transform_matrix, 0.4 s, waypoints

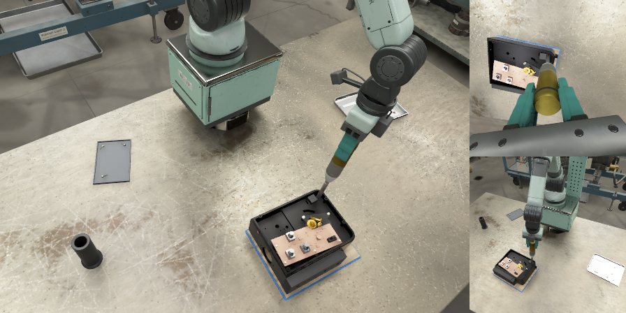R 442 16 255, 1 -9 -100, -26 96 -9, 33. Camera 662 -489 829, -46 40 -80, 57 82 8
matrix: -0.967 -0.255 0.013 0.442 -0.256 0.962 -0.094 0.016 0.012 -0.094 -0.995 0.255; gripper: 0.033

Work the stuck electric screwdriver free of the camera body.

matrix: -0.967 -0.254 0.011 0.442 -0.254 0.962 -0.098 0.017 0.014 -0.098 -0.995 0.254; gripper: 0.048
